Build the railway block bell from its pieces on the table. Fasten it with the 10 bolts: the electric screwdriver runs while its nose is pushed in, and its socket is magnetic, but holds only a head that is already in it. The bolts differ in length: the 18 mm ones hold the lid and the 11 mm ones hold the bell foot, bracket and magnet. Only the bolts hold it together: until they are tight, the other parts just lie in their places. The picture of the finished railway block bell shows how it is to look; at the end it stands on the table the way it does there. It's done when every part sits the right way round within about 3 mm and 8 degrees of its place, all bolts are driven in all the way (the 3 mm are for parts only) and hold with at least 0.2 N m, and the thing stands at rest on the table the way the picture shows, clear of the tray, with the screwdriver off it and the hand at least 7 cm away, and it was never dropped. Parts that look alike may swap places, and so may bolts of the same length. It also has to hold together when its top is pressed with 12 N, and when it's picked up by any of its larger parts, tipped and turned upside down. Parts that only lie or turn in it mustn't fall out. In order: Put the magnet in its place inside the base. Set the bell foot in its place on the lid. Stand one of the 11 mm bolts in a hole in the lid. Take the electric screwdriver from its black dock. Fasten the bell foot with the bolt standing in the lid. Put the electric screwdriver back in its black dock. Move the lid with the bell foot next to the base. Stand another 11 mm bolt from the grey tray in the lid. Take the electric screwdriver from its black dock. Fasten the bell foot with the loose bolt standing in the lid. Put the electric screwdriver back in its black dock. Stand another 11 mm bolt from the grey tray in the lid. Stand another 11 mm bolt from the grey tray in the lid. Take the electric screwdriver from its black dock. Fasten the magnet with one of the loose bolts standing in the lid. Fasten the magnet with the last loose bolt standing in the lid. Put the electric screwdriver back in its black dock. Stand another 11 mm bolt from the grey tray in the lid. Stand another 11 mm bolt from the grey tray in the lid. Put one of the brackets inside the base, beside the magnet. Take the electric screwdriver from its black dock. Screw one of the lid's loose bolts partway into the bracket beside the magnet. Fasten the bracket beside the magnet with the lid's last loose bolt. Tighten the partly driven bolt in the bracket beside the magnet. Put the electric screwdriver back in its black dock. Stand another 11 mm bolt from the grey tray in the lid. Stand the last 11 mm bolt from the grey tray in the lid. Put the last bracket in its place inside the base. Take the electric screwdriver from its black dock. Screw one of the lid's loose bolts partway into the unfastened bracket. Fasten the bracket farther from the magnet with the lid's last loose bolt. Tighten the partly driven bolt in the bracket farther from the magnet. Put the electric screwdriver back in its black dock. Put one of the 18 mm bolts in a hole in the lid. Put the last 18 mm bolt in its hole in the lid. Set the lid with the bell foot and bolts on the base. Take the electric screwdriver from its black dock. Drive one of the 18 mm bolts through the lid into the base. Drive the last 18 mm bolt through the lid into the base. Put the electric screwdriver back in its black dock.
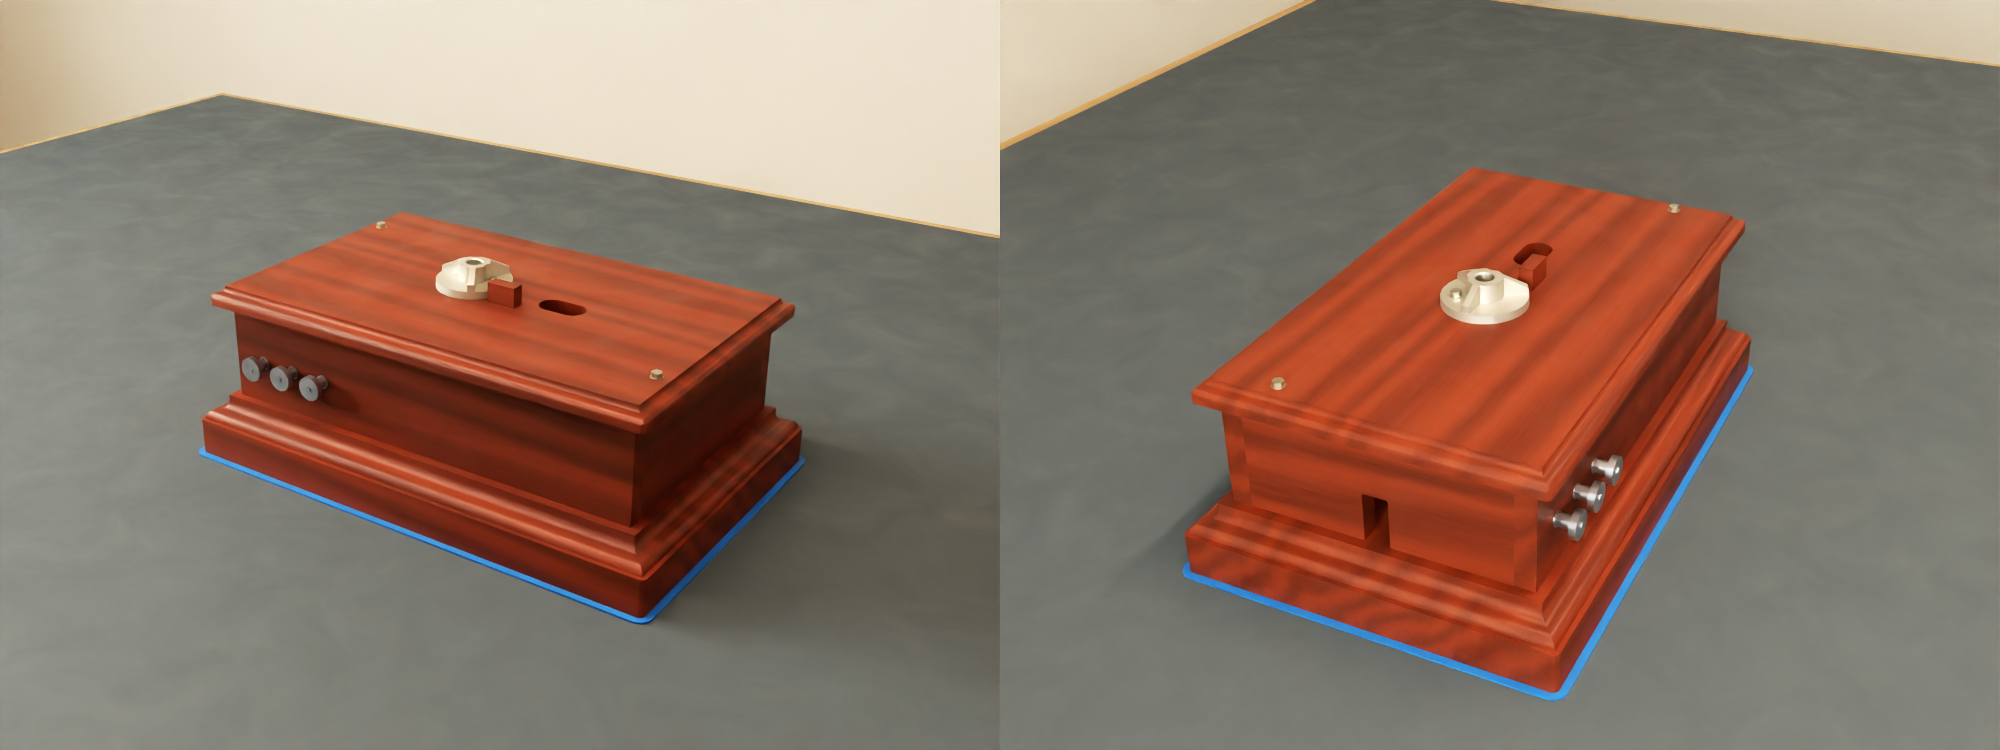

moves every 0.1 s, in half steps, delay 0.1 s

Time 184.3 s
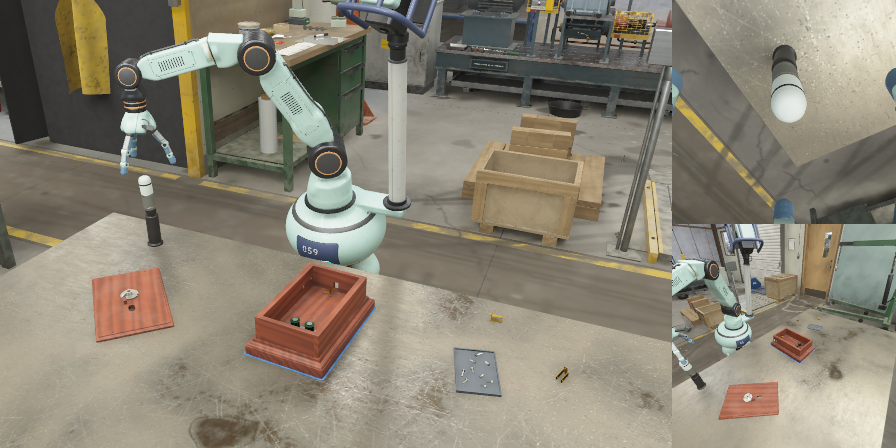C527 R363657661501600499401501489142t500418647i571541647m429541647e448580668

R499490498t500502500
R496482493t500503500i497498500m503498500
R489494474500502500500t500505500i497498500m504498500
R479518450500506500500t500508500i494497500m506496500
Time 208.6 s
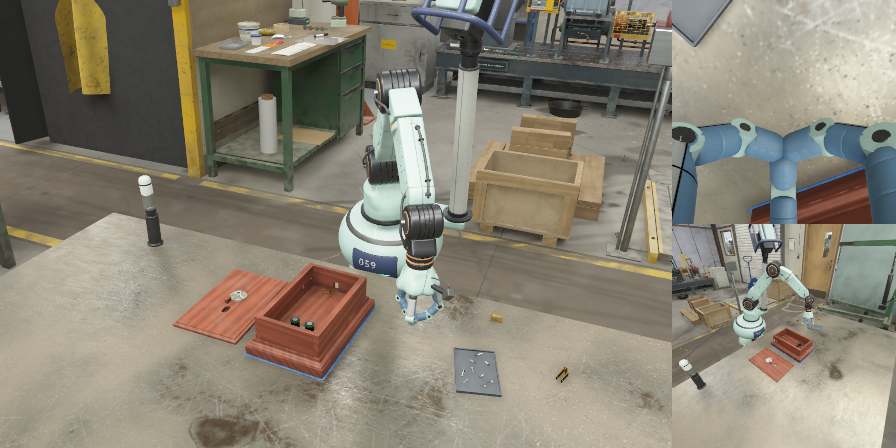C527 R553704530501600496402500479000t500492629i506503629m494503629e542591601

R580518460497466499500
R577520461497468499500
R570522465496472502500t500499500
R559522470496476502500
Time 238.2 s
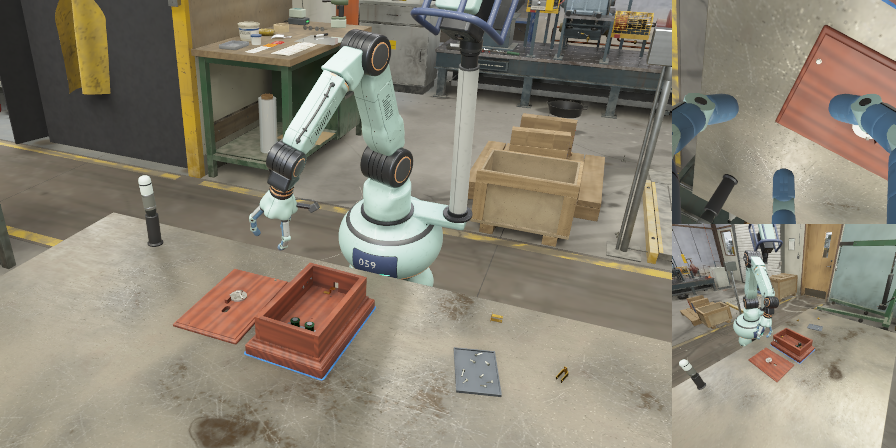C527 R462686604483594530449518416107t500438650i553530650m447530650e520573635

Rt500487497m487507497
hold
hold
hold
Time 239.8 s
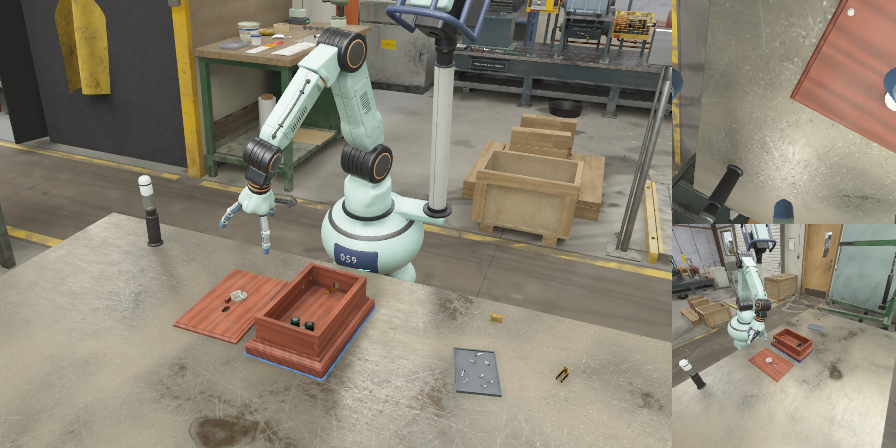C527 R448686611483594530449518416142t500418647i570540647m429541647e506573642

hold
hold
hold
hold
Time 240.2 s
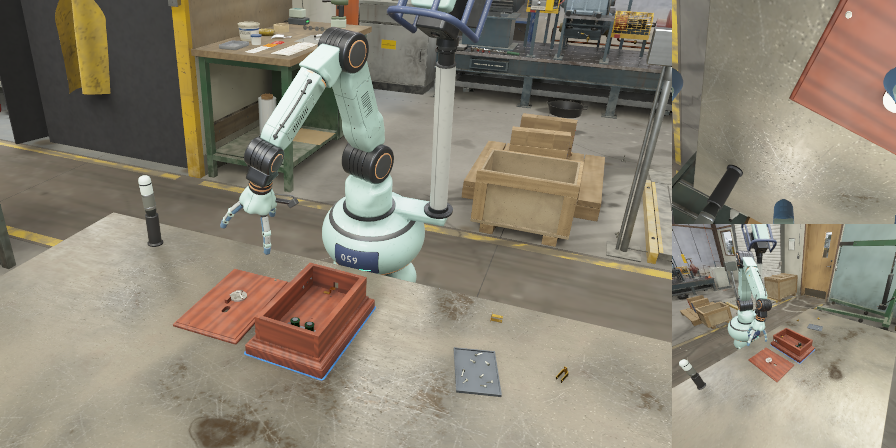C527 R449686611483594530449518416142t500418647i570540647m429541647e506573642

hold
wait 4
Rm501500500
R498488501500502500500t500504501i495497502m506497502
R494476505498504501500t500509503i489494504m511494504
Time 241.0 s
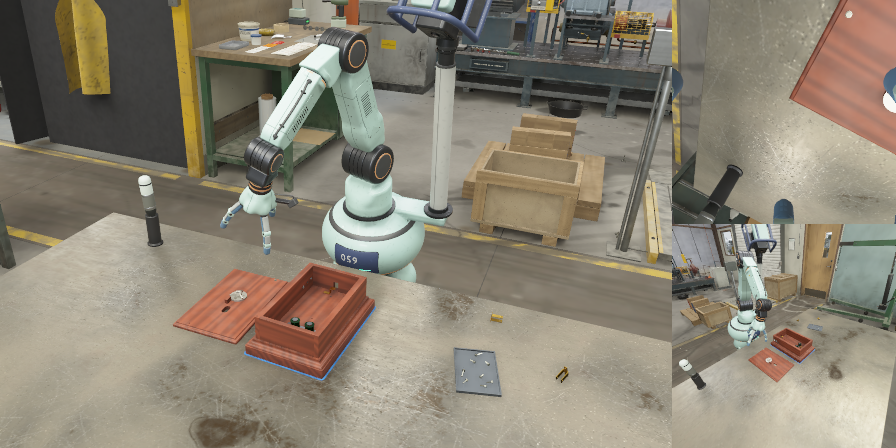C527 R448685611483594530449518416142t500419647i570540647m430540647e506573642

R475468517494510501500t500516504i480489505m520489505
R452468529492514502500t500520504i474486504m525485504
R432468539492518502500t500518502i476486502m524486502
R421470544489522501500t500514500i481489499m519489499
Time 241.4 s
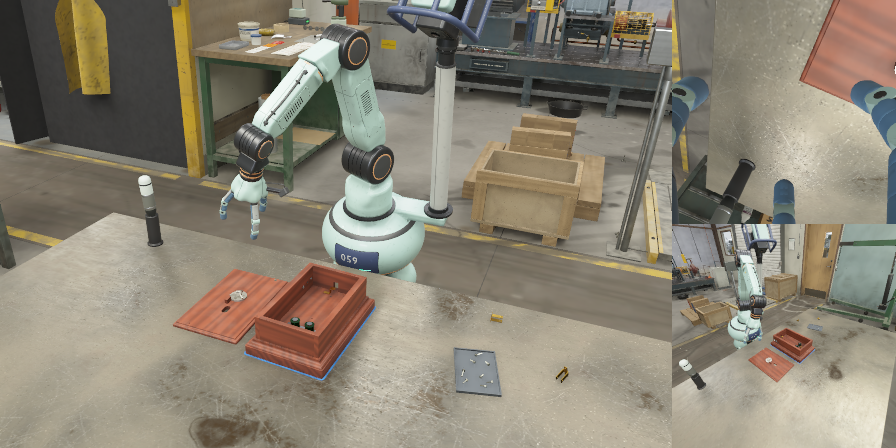C527 R439678617485595526440513421093t500440652i545526652m455526652e506571646

R420474545489524501500t500509498i489493497m512494497
R419478548490524503500t500488496i515508496m485509496
R419480548490524503500t500499496i511506496m489506496
R418480546489526501500t500497497i501501497m499500497
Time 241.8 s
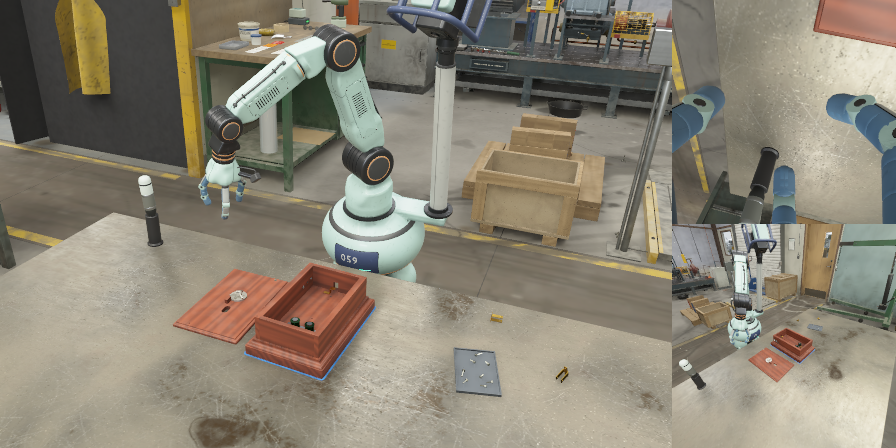C527 R421673627489597520426506433094t500439648i545526649m455526649e499573647

R420480545489526501500t500513498i497498497m503498497
R419478548489526501500t500512499i491495499m509495499
R421476547491526500500t500511499i495498499m505498499
R417474549491526500500t500511500i496498500m504498500
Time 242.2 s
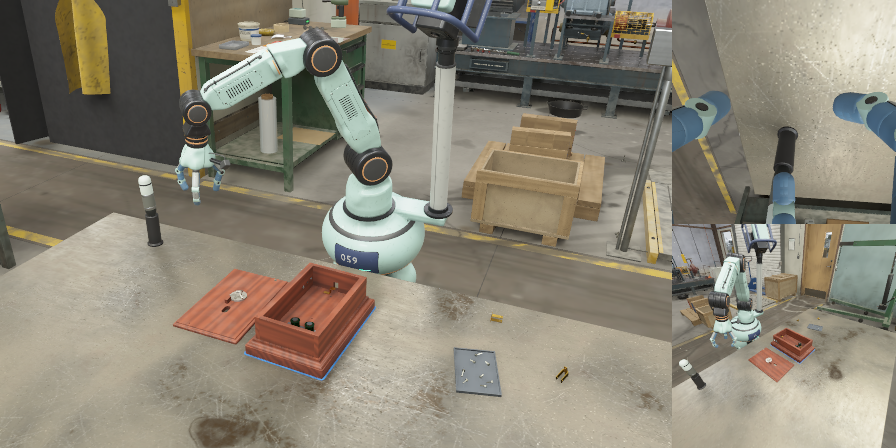C527 R403667637494599514414501449074t500454646i538522647m462522647e487577649

R419476548491526500500t500505500i496498500m504497500
R418476546490526498500t500504500
R417478549490524498500t500503499i494496499m506496499
R416480551493524499500t500511498i486492497m514492497
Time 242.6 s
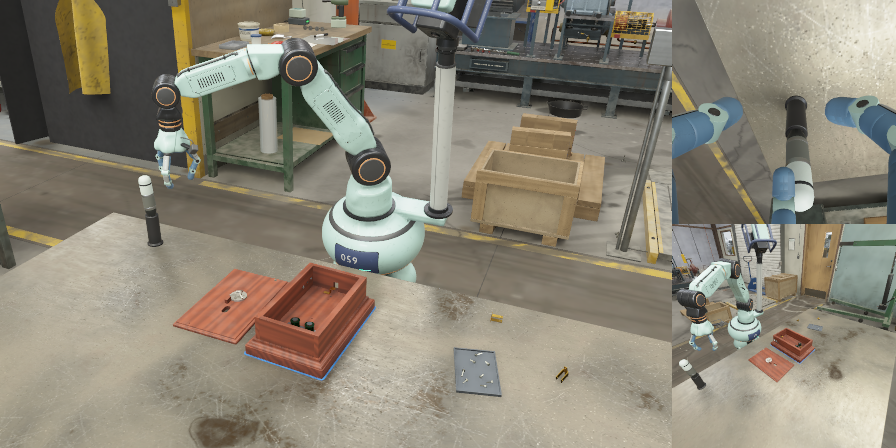C527 R385662648497600507406500466063t500460646i534520647m466519647e472585653

R420482549493522499500t500515497i481489494m519490494
R426484544493520499500t500498501i503502501m497502501
R437488536495518498500
R449494528495514498500
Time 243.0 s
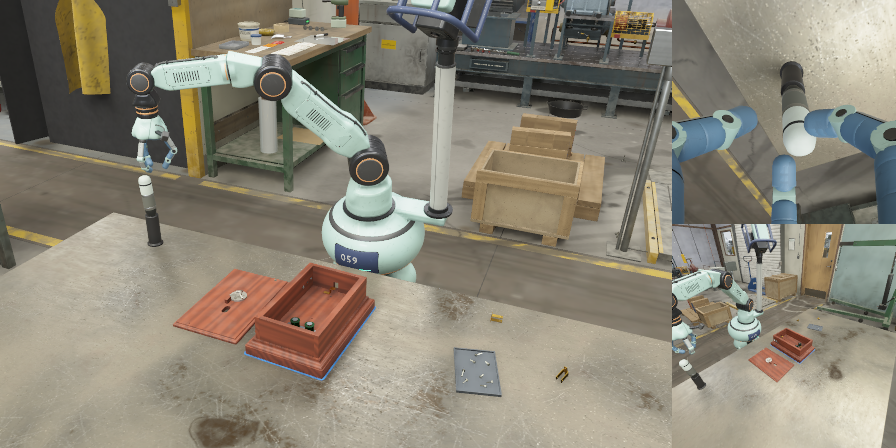C527 R369658657500600502402500482051t500464646i528516646m472516646e456598660

R465502520497510499500i506503501
R481508512497508499500
R491506504498506501500
hold
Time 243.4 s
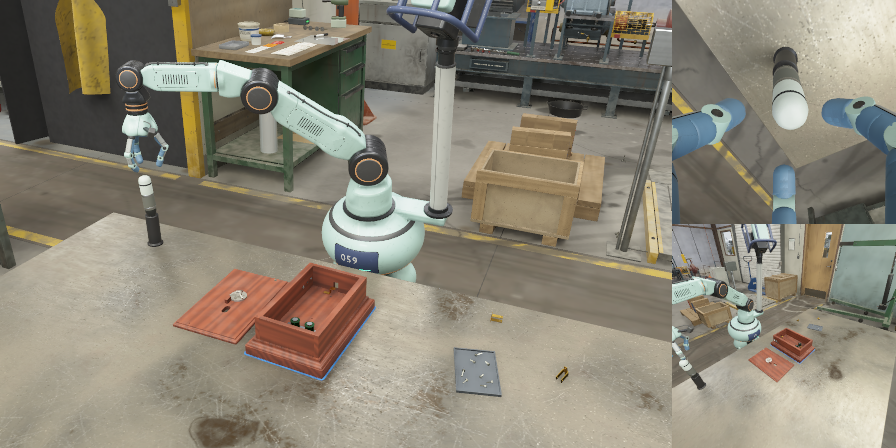C527 R364659660501600500401501488061t500461647i533519647m467519647e450606663

hold
hold
hold
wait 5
R496508502501500497500
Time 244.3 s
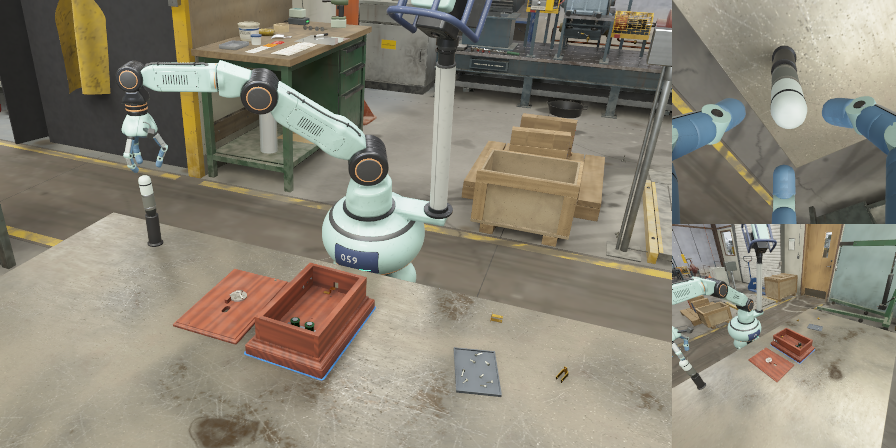C527 R364659660500600500401500488062t500461647i534519647m467519647e450605663

R493518504500500496500
R489534505499500494500
R491550504498500492500
R495564503499500494500
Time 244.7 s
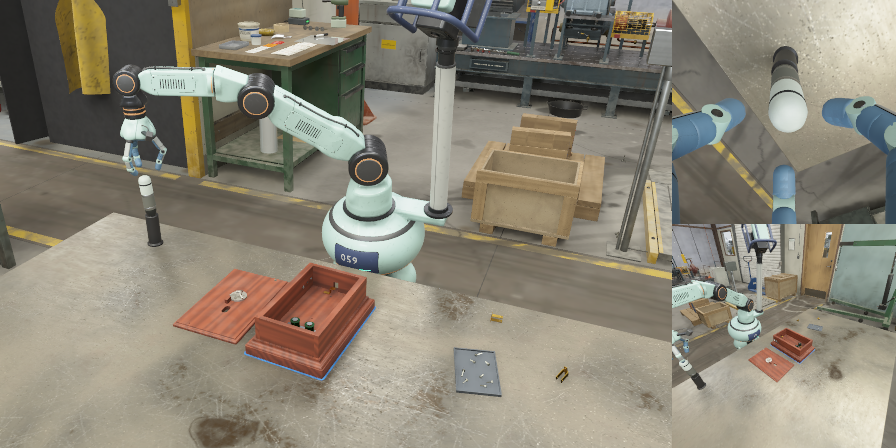C527 R363665661504600500401504488062t500461647i534519647m467519647e445613664

R500572500
R504572500
R504568500
R504558500
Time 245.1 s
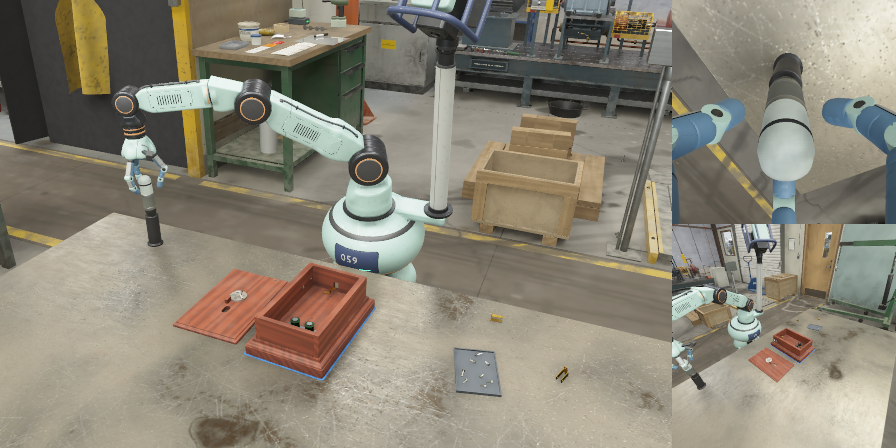C527 R363680661506600500401506488062t500461647i534519647m467519647e445613663

R502548499
R502536499
R502526499
R502514499
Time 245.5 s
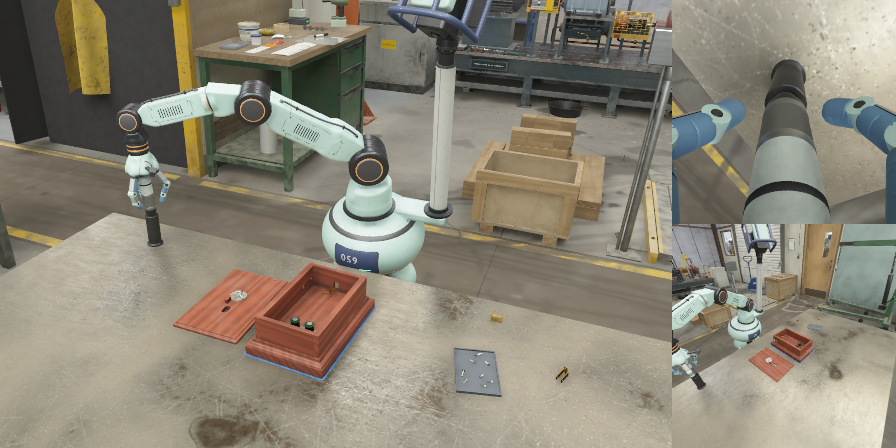C527 R363690661506600500401506488062t500461647i534519647m467519647e445614662

R500506500
hold
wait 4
R500502500
R500504500
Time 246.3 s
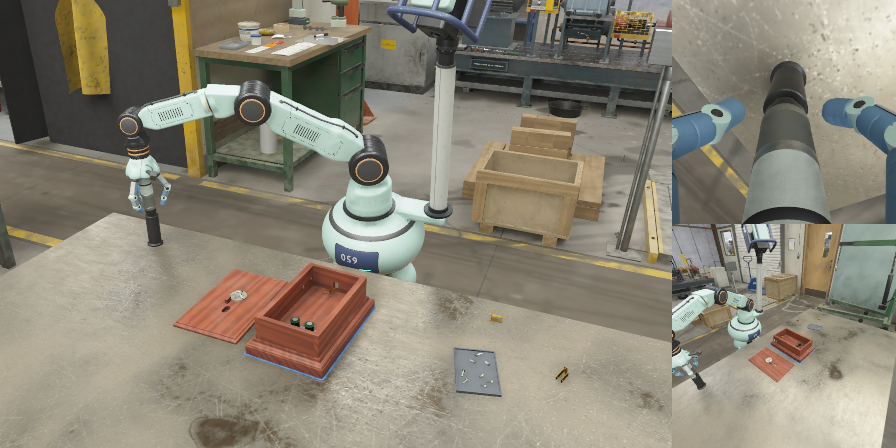C527 R363691661506600500401506488062t500461647i534519647m467519647e445614662

R500504500
R500504500
Rt500501500i499500500m501499500
Rt500505500i496498500m504498500
Rt500501500i499500500m501499500
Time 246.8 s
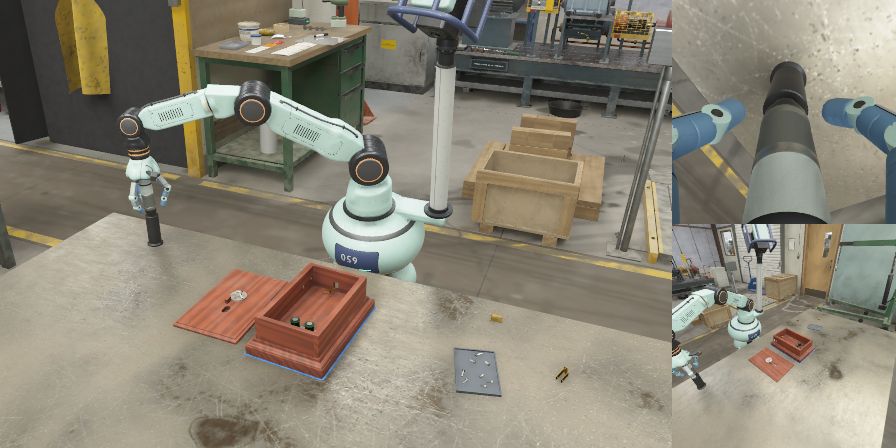C527 R363692661506600499401506488059t500462647i533519647m468519647e445614662

Rt500507499i491495498m509495498
Rt500514495i481489493m519489493
R500504500t500519494i476486490m524486490
Rt500498502i502501502m498501502
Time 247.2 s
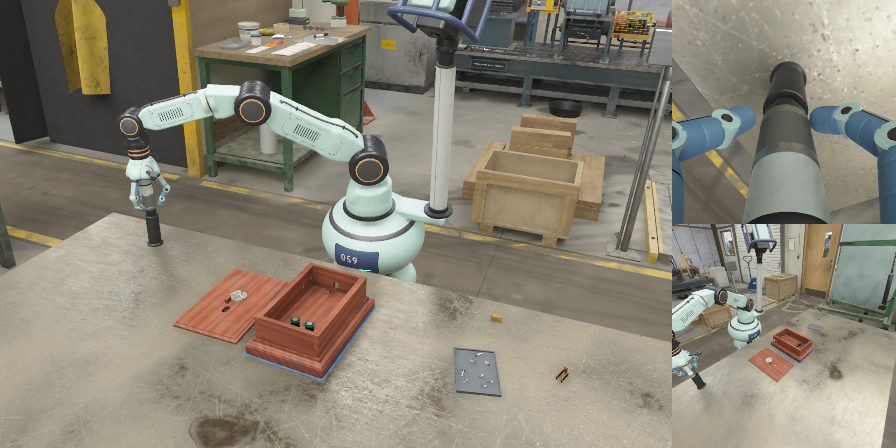C527 R363692661506600499401506488031t500475643i522513644m483510642e445614662

Rt500495503i501500502m495503504
R501504502499500498500t500501501i495497499m501500501
Rt500512495i485491493m514492493
Rt500519491i476486486m523487486
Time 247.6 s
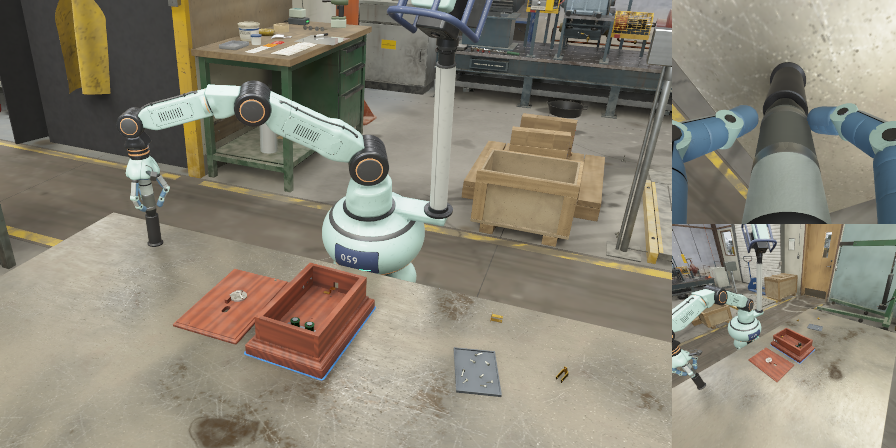C527 R363692661506600499401506488032t500475645i522513645m482510644e445614663

R500500500t500516493i477486487
Rt500517493i475485486m521488488
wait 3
R500498500t500515494i478486488m519490490
Rt500514494m518491490
Rt500513495i480488490m516492492
Rt500512495i481488490m515492492
R500490500t500517493i476485486m520489488
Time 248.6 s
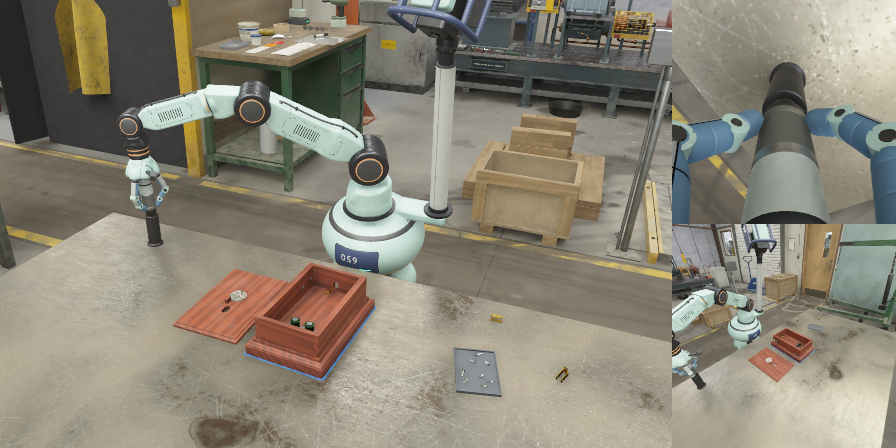C527 R363692661506600499401506488030t500476645i521513645m483510644e445614663

R501476502t500518492i475485485m521489487
R501458502
R500444500i475484485
R499430498
